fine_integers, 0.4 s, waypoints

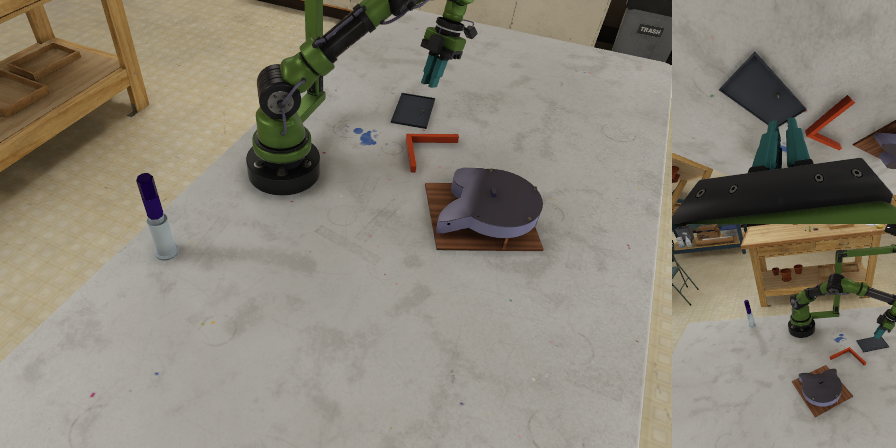R 214 387 101, -11 -30 -95, 95 -33 -1, 13. Camera 542 -841 811, -31 64 -70, 90 44 1
21428,38702,10138,23874,17041,-4000,1303

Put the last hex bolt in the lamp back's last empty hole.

20936,39668,5909,23674,16616,-4425,1303
